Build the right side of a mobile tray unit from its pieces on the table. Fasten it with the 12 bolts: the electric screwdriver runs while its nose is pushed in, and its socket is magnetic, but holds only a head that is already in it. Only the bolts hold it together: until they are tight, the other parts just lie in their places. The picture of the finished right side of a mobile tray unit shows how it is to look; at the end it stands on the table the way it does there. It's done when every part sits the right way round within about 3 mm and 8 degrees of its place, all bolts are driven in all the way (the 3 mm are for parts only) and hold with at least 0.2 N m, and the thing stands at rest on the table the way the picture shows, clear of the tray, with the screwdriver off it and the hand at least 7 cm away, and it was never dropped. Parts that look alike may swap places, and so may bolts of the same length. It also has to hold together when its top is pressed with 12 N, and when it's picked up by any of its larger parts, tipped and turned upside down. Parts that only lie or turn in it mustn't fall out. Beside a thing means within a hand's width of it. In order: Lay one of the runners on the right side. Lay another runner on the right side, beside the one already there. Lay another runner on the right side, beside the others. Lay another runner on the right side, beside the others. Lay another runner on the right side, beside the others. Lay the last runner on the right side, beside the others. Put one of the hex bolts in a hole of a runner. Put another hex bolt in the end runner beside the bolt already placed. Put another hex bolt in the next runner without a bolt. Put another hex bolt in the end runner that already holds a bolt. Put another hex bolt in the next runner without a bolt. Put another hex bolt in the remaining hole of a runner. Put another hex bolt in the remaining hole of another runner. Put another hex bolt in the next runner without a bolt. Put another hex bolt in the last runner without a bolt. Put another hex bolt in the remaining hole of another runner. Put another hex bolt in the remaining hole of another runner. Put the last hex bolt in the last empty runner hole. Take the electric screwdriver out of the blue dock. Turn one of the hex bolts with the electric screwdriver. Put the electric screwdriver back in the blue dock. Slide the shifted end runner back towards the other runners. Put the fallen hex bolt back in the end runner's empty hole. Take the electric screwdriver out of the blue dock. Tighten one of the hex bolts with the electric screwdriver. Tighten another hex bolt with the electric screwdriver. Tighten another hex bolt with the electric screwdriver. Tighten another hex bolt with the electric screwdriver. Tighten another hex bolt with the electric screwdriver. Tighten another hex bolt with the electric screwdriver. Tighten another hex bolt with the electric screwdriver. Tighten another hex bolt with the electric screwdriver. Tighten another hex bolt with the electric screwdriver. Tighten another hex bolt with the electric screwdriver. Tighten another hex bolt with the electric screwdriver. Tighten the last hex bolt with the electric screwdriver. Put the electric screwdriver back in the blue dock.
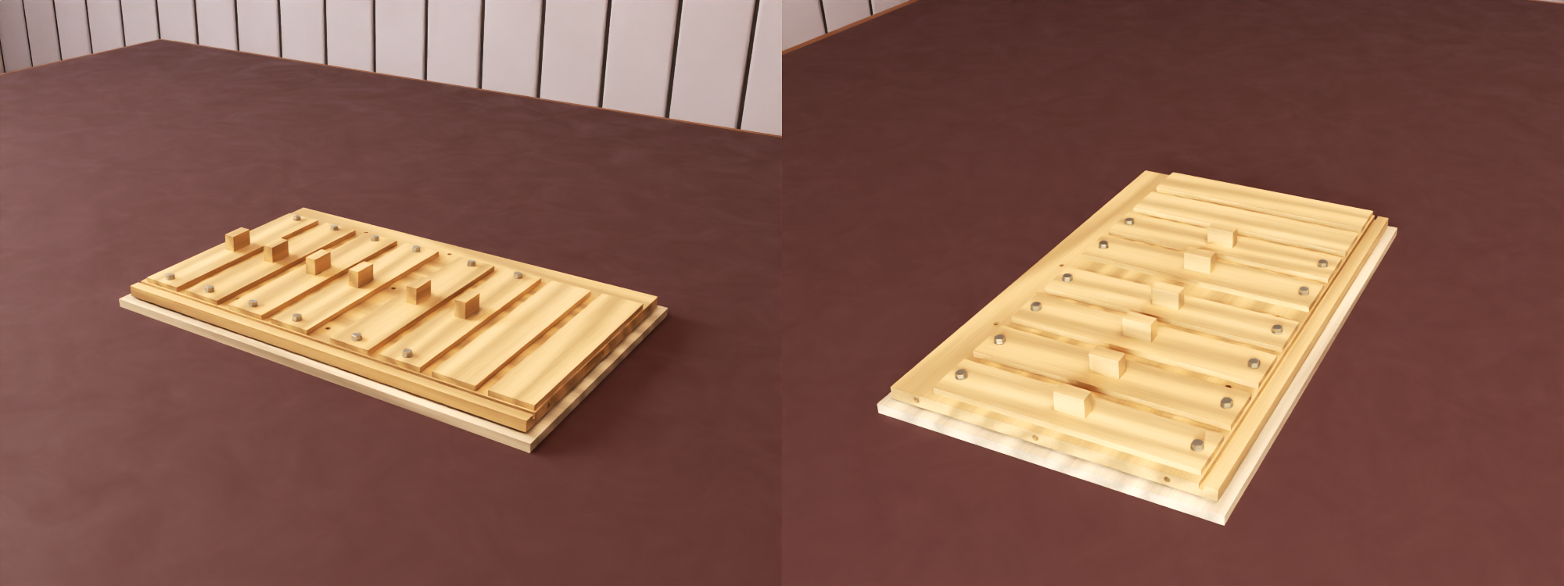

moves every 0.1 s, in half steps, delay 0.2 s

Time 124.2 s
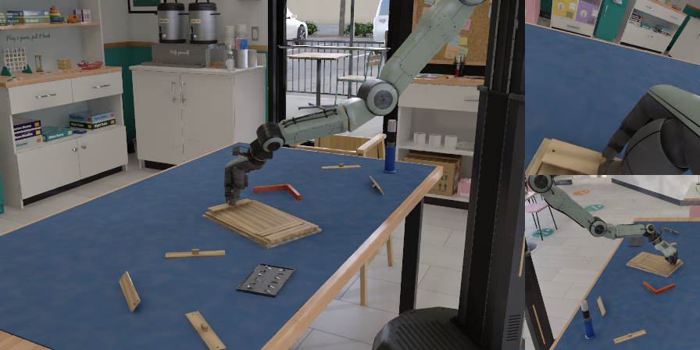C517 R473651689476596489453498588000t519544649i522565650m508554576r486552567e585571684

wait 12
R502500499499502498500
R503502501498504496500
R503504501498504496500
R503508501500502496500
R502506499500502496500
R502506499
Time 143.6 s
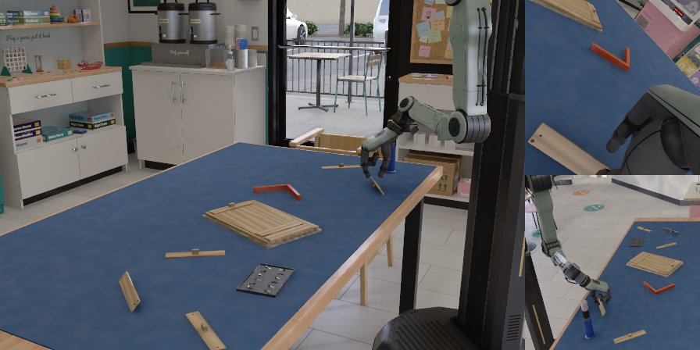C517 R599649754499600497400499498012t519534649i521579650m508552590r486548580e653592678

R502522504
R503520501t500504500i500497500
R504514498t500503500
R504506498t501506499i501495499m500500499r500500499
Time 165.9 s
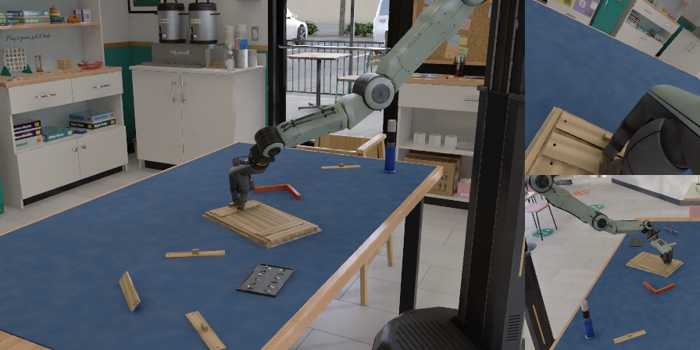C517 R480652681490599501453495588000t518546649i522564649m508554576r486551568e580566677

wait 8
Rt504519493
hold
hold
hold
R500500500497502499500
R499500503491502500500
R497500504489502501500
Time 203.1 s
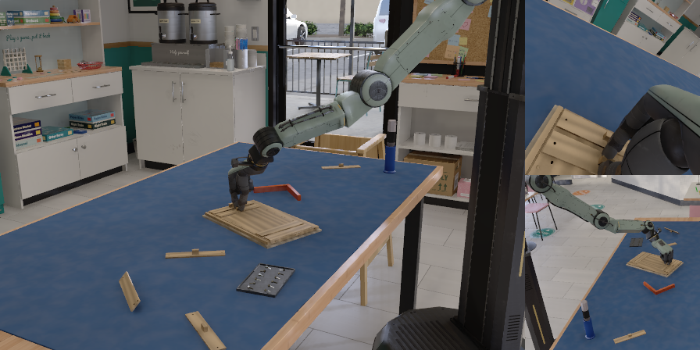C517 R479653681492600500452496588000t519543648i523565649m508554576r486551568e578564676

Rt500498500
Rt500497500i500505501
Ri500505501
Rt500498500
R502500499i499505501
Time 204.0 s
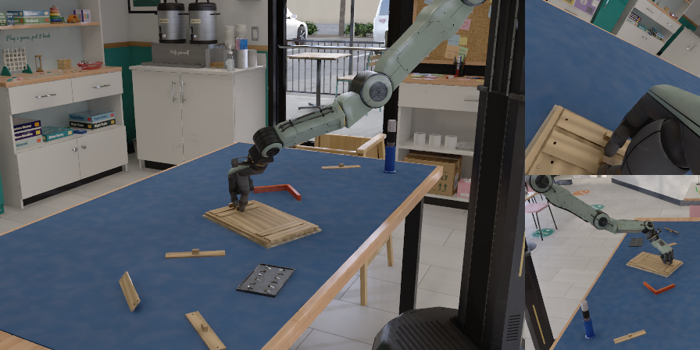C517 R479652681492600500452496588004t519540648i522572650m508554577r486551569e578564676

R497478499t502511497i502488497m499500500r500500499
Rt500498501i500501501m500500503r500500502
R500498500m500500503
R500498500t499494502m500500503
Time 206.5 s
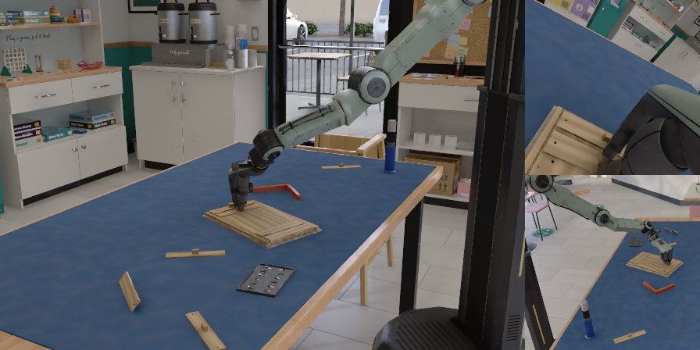C517 R479652681491599507452490587000t519544649i522567651m508552590r487548580e576561674

R500494500m500500496r500500496
R500492500m500500496r500500497
R500492500m500500496r500500497
Rm500500496r500501497
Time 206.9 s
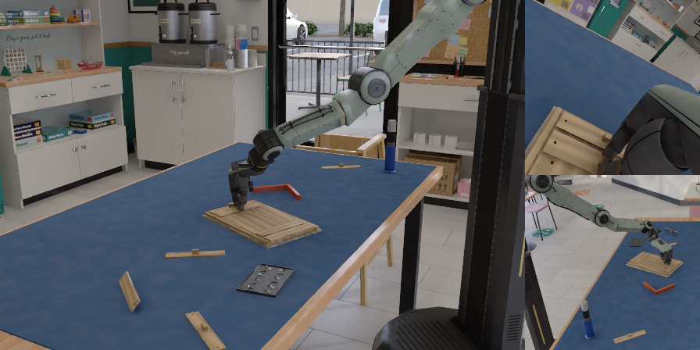C517 R479652681491599507452490587000t519544649i522565650m508552585r487548575e576562674

R500498500m500500496r500501497
Rm500500496r500501497
Rm500501497r500501497
Rm500501498
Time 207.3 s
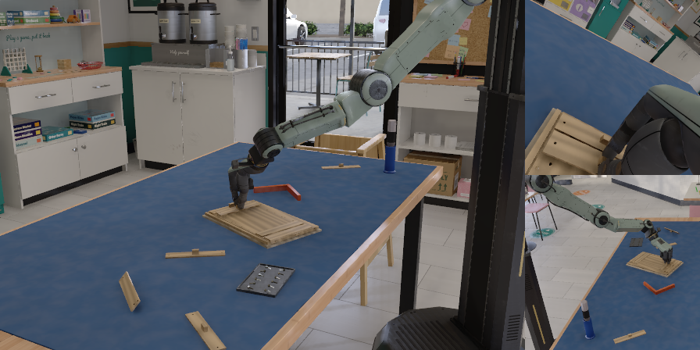C517 R479651681491599507452490587000t519545649i522565650m508552580r487549571e577563674

Rm500501498r500501498
Rm500501498r500502498
Rm500501499
hold
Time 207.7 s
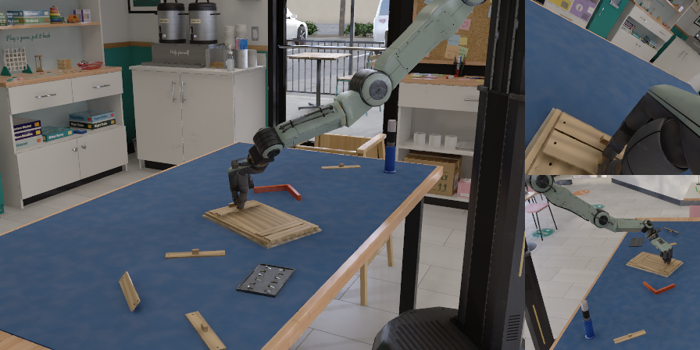C517 R479651681491599507452490587000t519545649i522565650m508553576r486551568e577563674

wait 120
R499500503495500498500
R497502504490500494500
R498504505490500494500
R497504504492500497500
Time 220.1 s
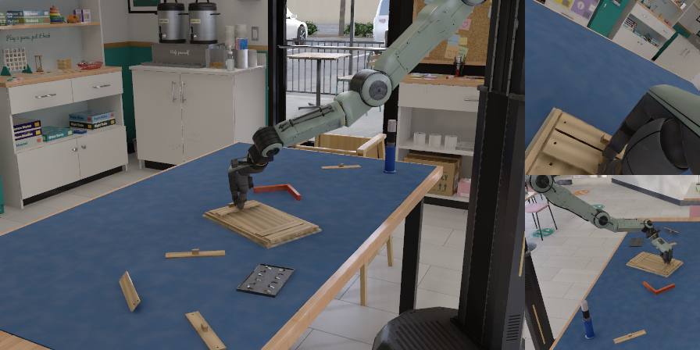C517 R479651681493600504452493587000t519545649i522565650m508554576r486552567e578563675

hold
hold
hold
hold
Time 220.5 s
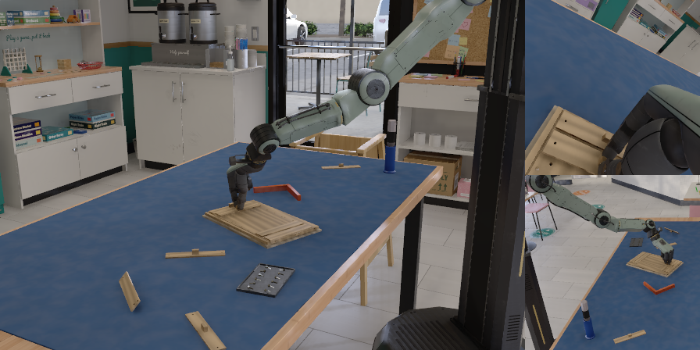C517 R479652681495600500452498588000t519545649i522565650m508554576r486552567e576562677

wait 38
R500502500
R500504500
R500506500
R502506499
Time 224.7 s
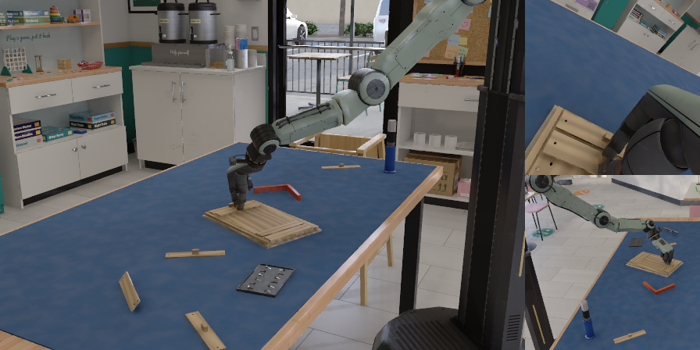C517 R479652681495600500452498588000t519545649i522565650m508554576r486552567e576562677

hold
hold
hold
hold
hold
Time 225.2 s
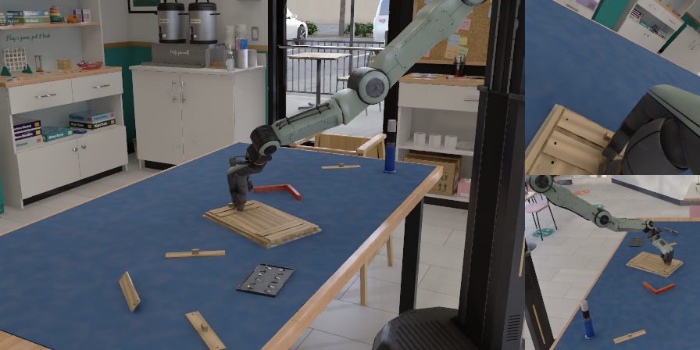C517 R479653681495600500452498588000t519545649i522565651m508554576r486552567e576562676

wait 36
Rt501509497i501491497
Rt500502499i500498499
Rt500499500i500501500
hold
Rt500499500i500501500
Rt500499500i500501500
Rt500496500i499504500
Rt501495500i499507500m500499505r500498505
Rt501497500i499508499r500498506
Rt501500500m500499509r500499506
Ri500501500m500500505r500499506
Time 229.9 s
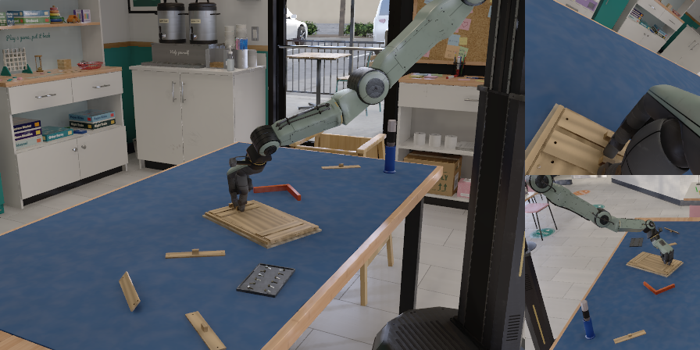C517 R479653681495600500452498588003t519540649i521570650m508553577r487552568e576562676

R500496500i500499501m500501505r500499506
R500492500m500500503r500498505
R500486500i500498500m500500503r500499503
R500480500m500500502
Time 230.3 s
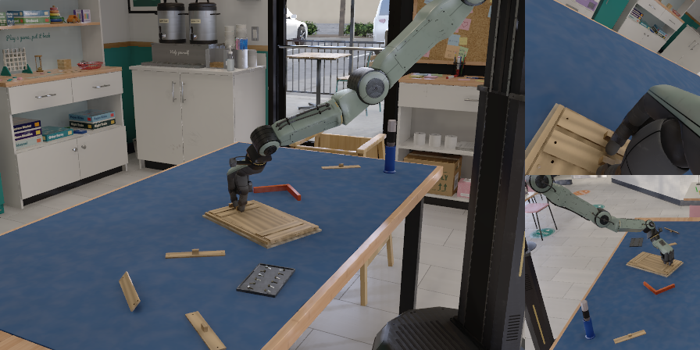C517 R479653681495600500452498588005t520539649i521574650m508553585r487549577e576562676

R500476500m500500502
R501478502
R501488502
hold
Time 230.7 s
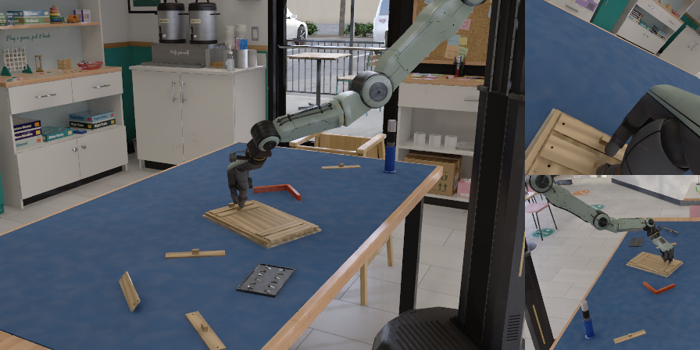C517 R479649681495600500452498588004t520539649i521573650m508553588r487548580e579565677

hold
hold
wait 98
R502498504t500498500i500502500
R509498514500502500500
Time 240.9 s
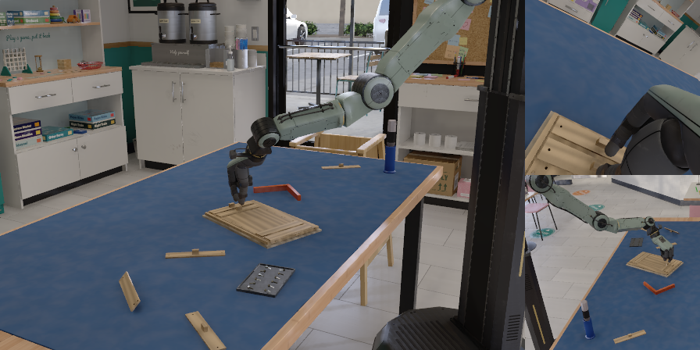C517 R479647681495600500452498588004t520539649i521573650m508553589r487548580e580566677

R520500528500504500500i500502500
R530502543500506500500t500498500i500502500
R539502559502506499500
R550502572503508501500
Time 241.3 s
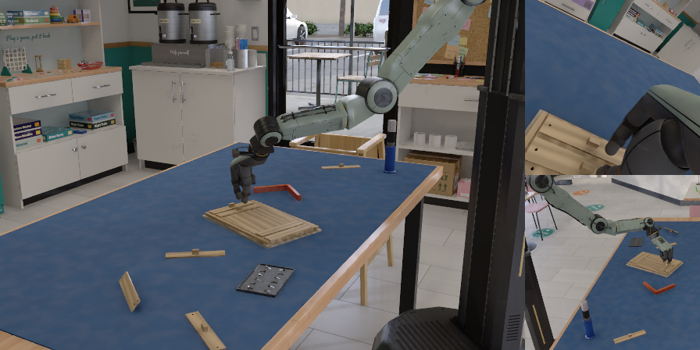C517 R482647686495600500454498589007t519538649i521574650m508553589r487548580e583569679

R555502582503510501500
R556502584502510499500
R554502585502510499500
R555502582503510501500
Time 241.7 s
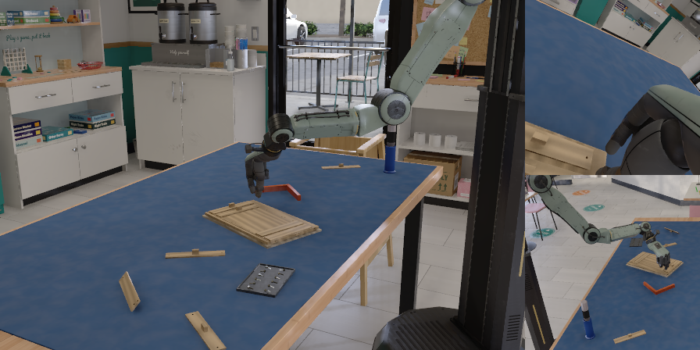C517 R494647702494600501460497591009t519536649i521576650m508553589r487548580e595579687

R556502580503510501500
R557504582502510499500
R556504584502510499500
R557504586503510501500
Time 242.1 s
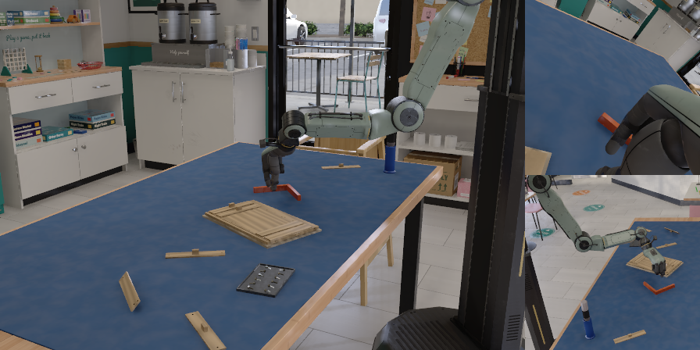C517 R507647720494600502467496594009t519536649i521576650m508553589r487548580e608586693

R558504585503510501500
R560504584504510500500
R559502582504510498500
R559500581502510499500
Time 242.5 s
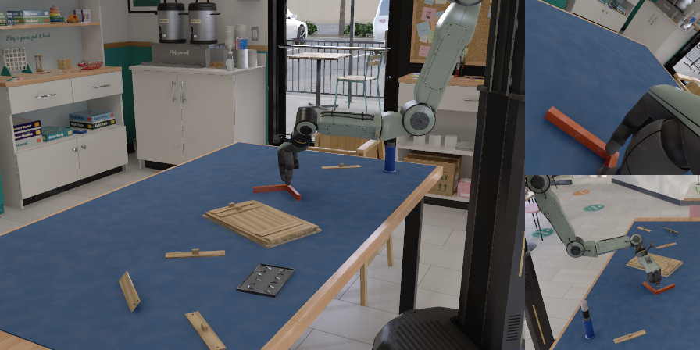C517 R520648739494600504474495596009t519536649i521576650m508553589r487548580e619590698

R557500582503510501500
R557502582504510500500
R558502583504510500500
R559504582502510499500
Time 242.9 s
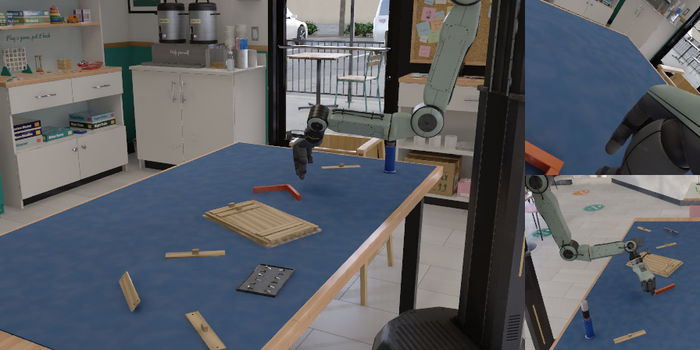C517 R534648757494600505481494598009t519536649i521576650m508553589r487548580e628592701

R559504581502510499500
R557502582504510500500
R558502583504510500500
R557504586504510498500
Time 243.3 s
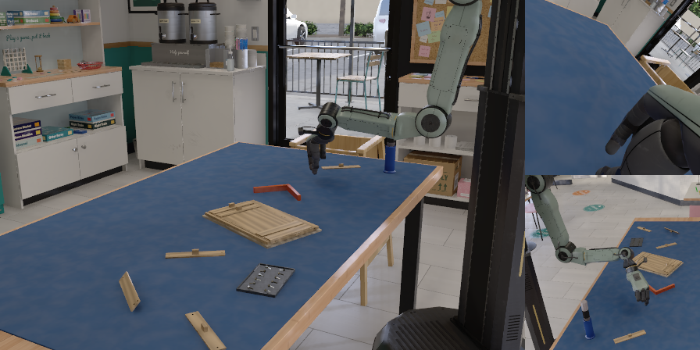C517 R547649775495600506488493599009t519536649i521576650m508553589r487548580e633593702

R557504586504510498500
R558502583504510500500
R559500581503510501500
R559498582502510499500
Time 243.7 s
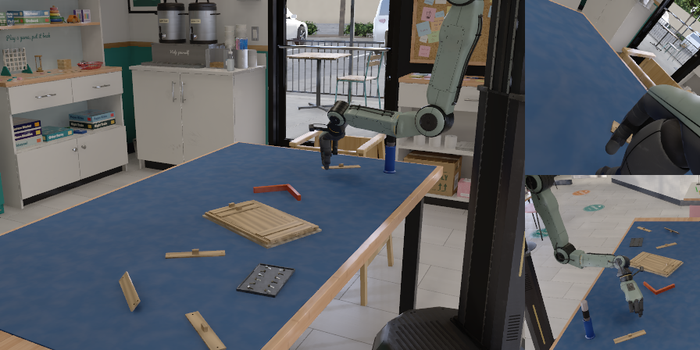C517 R560650794496600508495492600009t519536649i521576650m508553589r487548580e635593705

R553498579504510498500
R544498568504508500500
R534500552504506500500
R522500536502504499500
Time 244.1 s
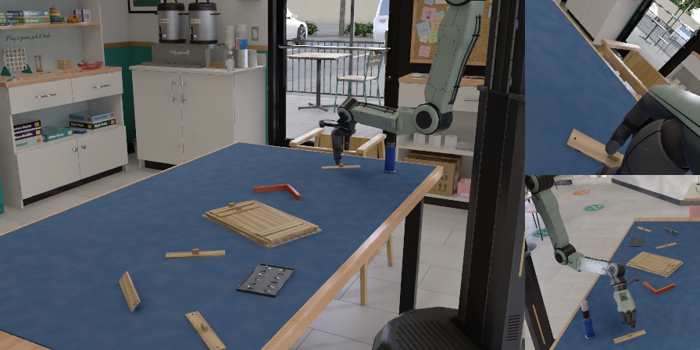C517 R573650811496599509503491600009t519536649i521576650m508553589r487548580e635592710

R512500521
R506500508502502499500
hold
hold
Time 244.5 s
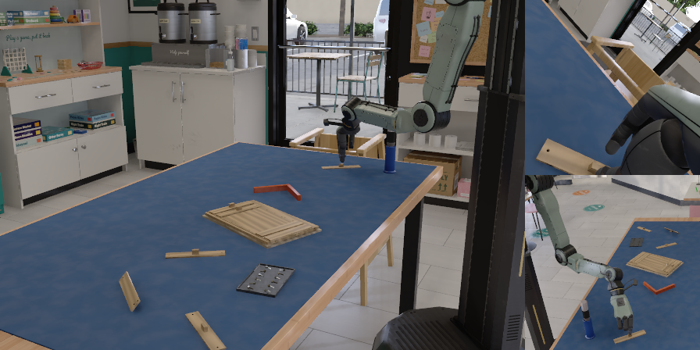C517 R578650818496599510505490599009t519536649i521576650m508553589r487548580e634591714

hold
hold
hold
hold
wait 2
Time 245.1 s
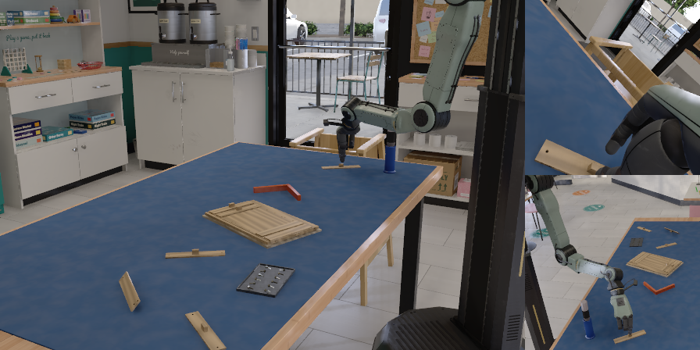C517 R578650818497599511505489599009t519536649i521576650m508553589r487548580e634591714

R498506501
R498514501
R498522501
R498528501
R499524498
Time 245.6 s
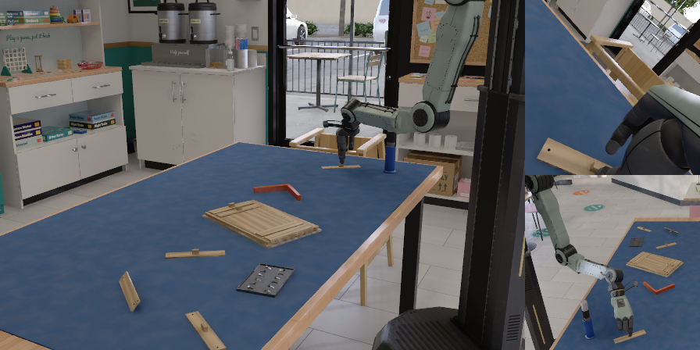C517 R578652819497599511506489599009t519536649i521576650m508553589r487548580e634591714

R499514498t500503500i500499500
R500506500t500506500i500495500
R500502500t500507500
Rt500506500i500494500
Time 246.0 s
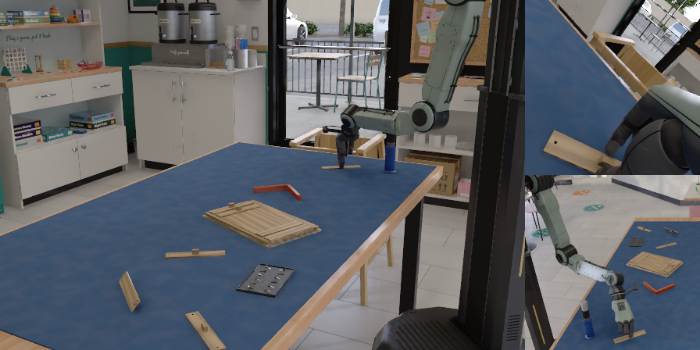C517 R578656818497599511505489599007t519538649i521575650m508553589r487548580e633591714

Rt500506500i501495500
Rt500506500i501494500
Rt500502499i500497500
Rt501507497i501493497m500500499r500500499
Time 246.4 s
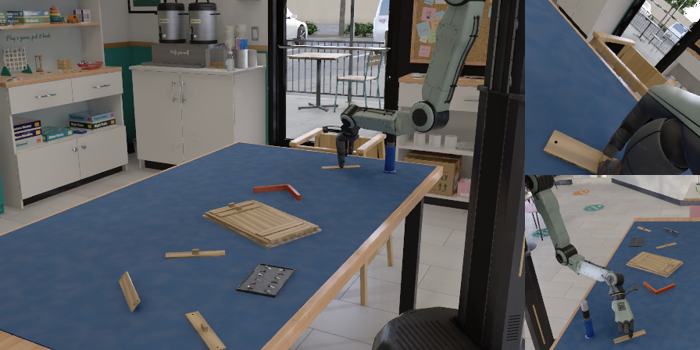C517 R577656818497599511505489599000t519544649i522569651m508553589r487548580e633591714

Rt501514495i502487495m500500496r500500496
Rt502519493i503482492
Ri503483493m500500496r500500496
Rt502519493i503483493m500500496r500500497
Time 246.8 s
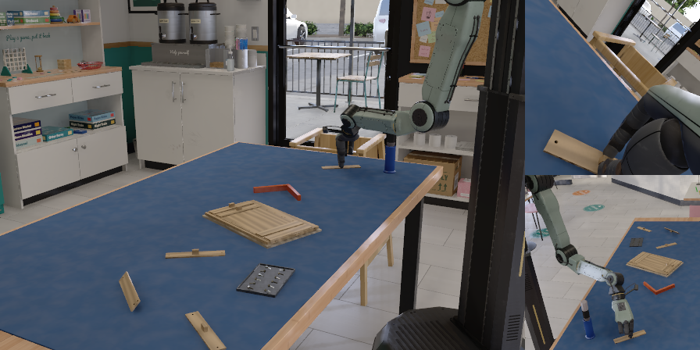C517 R578656818497599511505489599000t519545649i522567650m508553587r487548577e633591714

Rm500500496r500500497
Rm500500496r500501497
Rm500500496r500501497
Rr500501497
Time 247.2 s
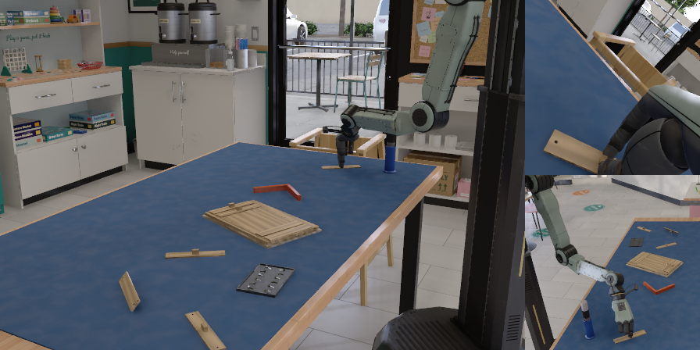C517 R578656818497599511506489599000t519545649i522566650m508553582r487549573e633591714

Rm500500497r500501497
Rm500501497
Rr500501498
Rr500502499
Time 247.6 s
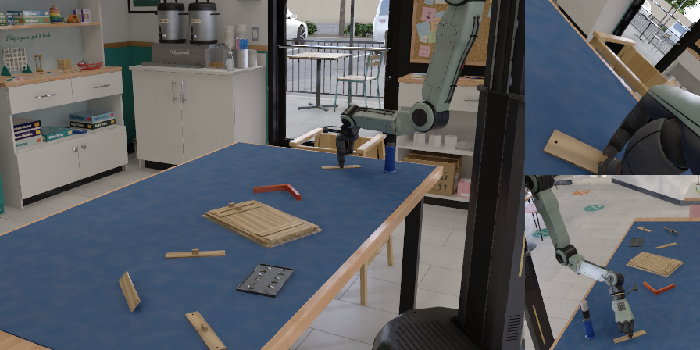C517 R578656818497599511506489599000t519545649i522566650m508553578r487550569e633591714

hold
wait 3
R500496500
R500490500
R495482494500498500500
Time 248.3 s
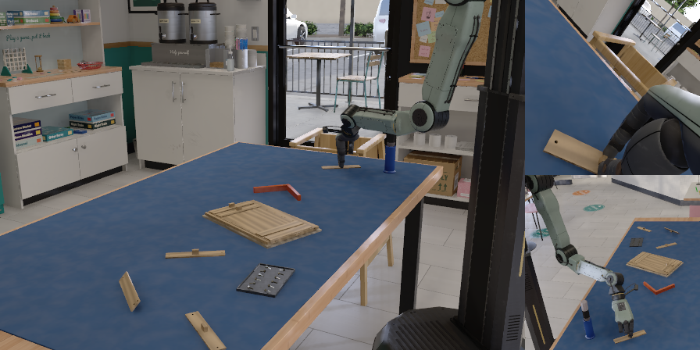C517 R578656818497599511506489599000t519545649i522566650m508554576r487552568e633591714

R489476481
R478472464500496500500
R467474445500494500500
R457478429498492501500
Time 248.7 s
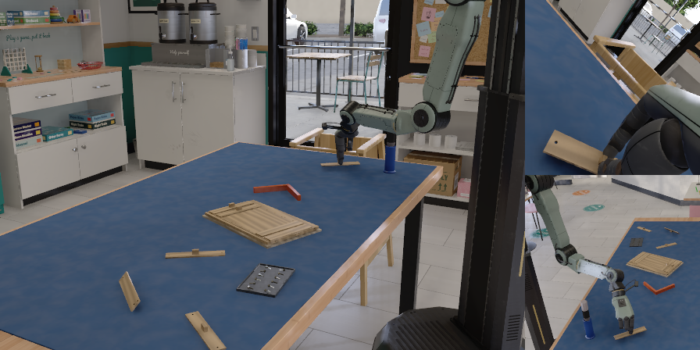C517 R576652816496599511504489599000t519545649i522566650m508554576r487552568e634591713

R453480420497490499500
R450486415497490499500
R448490414498490501500
R445492413498490501500
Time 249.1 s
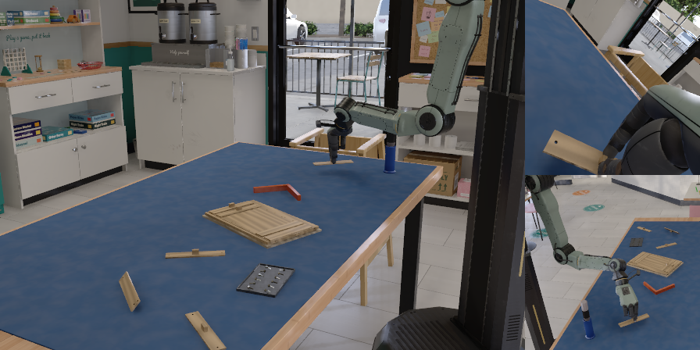C517 R566647800496599511498489599000t519545649i522566650m508554576r487552568e636593707

R443492414497490499500
R445496413497490499500
R447498412497490499500
R447498412496490500500
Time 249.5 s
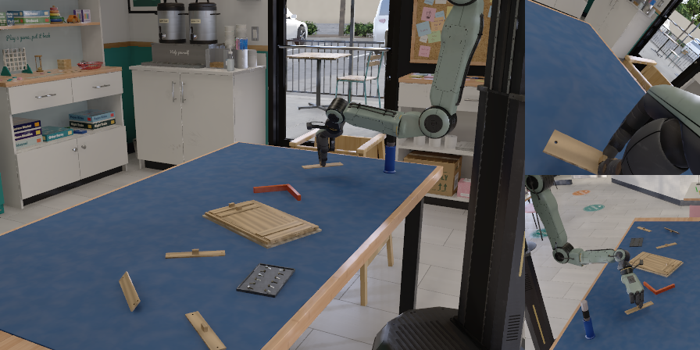C517 R553645781495599510491490599000t519545649i522566650m508554576r487552568e637593702

R444498411496490502500
R442500412498490501500
R442500412497490499500
R444498411496490500500
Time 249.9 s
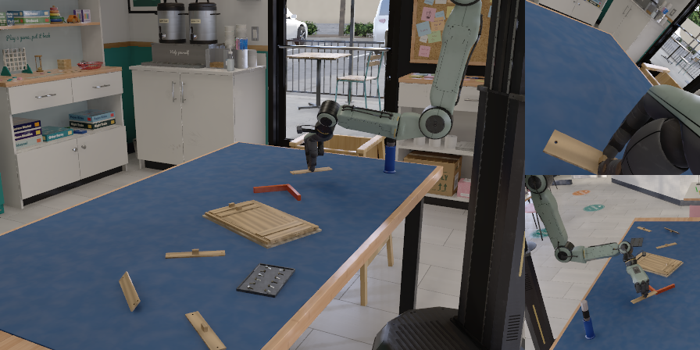C517 R541645761495599509483490598000t519545649i522566650m508554576r487552568e635593700

R446496410496490500500
R447496412497490499500
R447498412497490499500
R447500412498490501500
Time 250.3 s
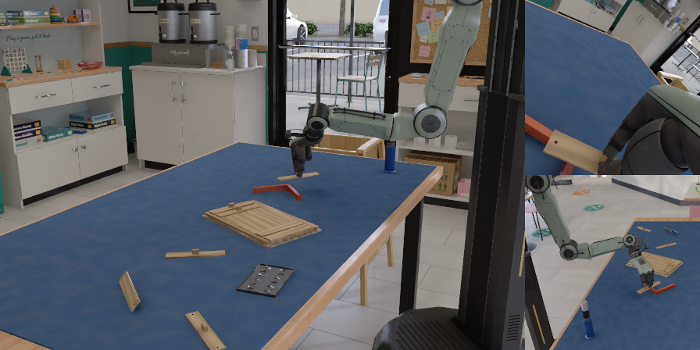C517 R528644742494600507476491597000t519545649i522566650m508554576r487552568e629592698

R449500411498490501500
R449496411497490499500
R447494412497490499500
R447494412496490500500
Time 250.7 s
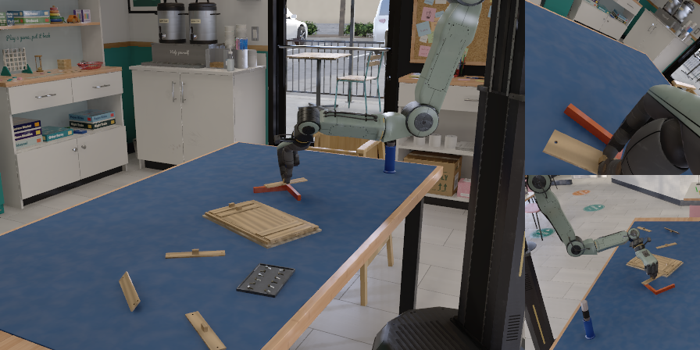C517 R516644722494600507469492595000t519545649i522566650m508554576r487552568e620590695

R447498412496490500500
R446502415498490501500
R444506416498490501500
R446508415497490499500
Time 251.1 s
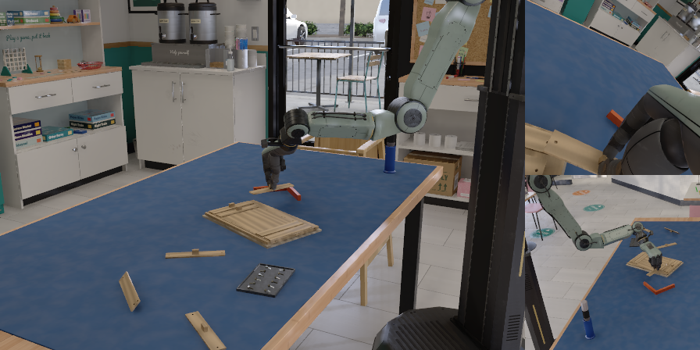C517 R504643703494600505462493592000t519545649i522566650m508554576r487552568e608586689

R449508411497490499500
R454510418498490501500
R459514429498492501500
R468520447498494501500
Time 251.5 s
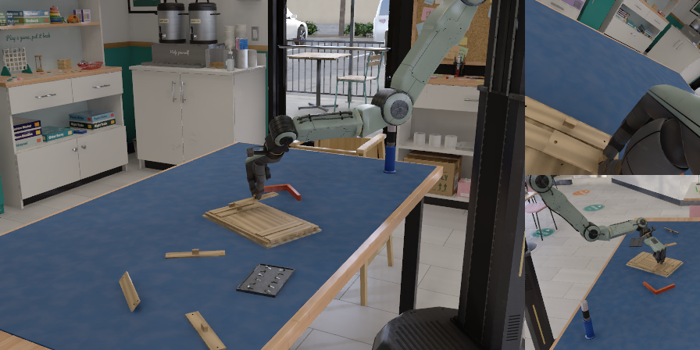C517 R492645684494600504456494589000t519545649i522566650m508554576r487552568e595578681

R478520464498496501500
R489516481
R495512494498498501500
R500508500
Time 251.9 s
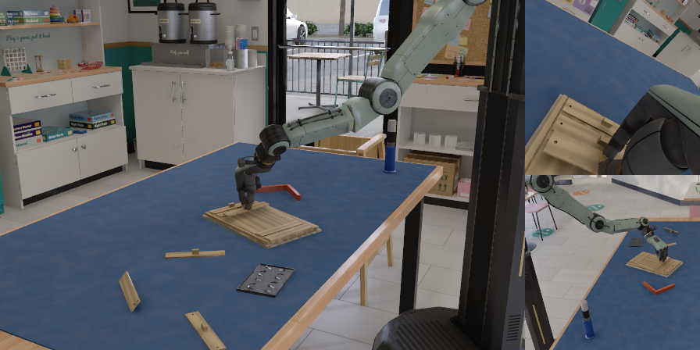C517 R485649673494600504452494588000t519545649i522566650m508554576r487552568e584569674

hold
hold
hold
hold
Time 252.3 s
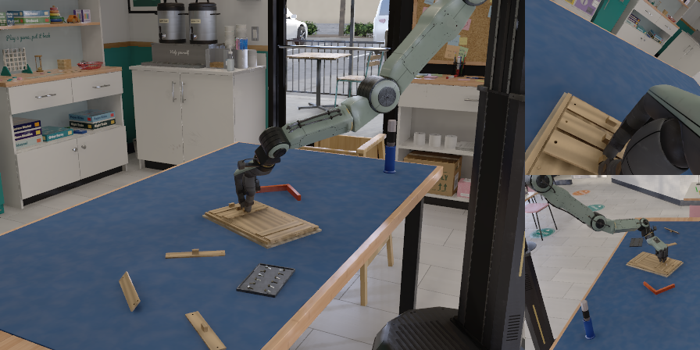C517 R485651673494600503452494587000t519545649i522566650m508554576r487552568e583567673

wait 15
Rt503519494
hold
Rt503519493
R500502500t502519493
R502504499498500501500
R503506501496502502500
R503508501
R503508501
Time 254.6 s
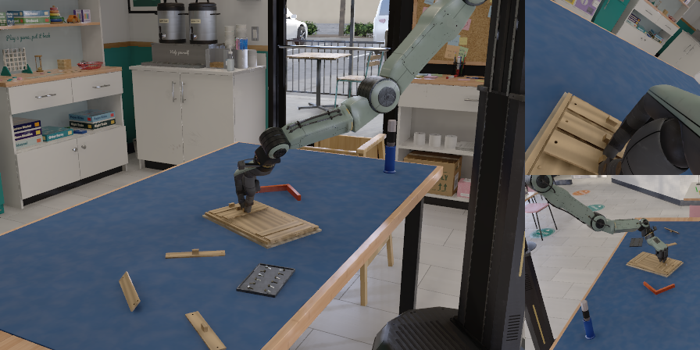C517 R485651673494600502452495587000t519545649i522566650m508554576r487552568e583568673

R500504500
R500502500
hold
hold
